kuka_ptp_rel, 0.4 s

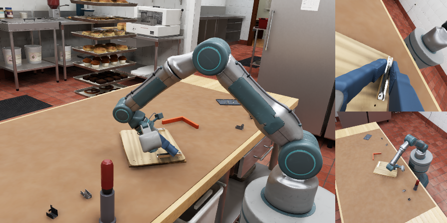R joints -17 43 91 -14 93 -35, 461 62 45, -61 -45 -65, -74 61 28, 12. Torso joints 6. Base. Camera -98 932 609, 53 -77 -36, -81 -59 7

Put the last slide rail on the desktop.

PTP_REL {A1 -0.05, A2 0.21, A3 0.11, A4 0.04, A5 -0.29, A6 0.11}
GRIP(8.2)
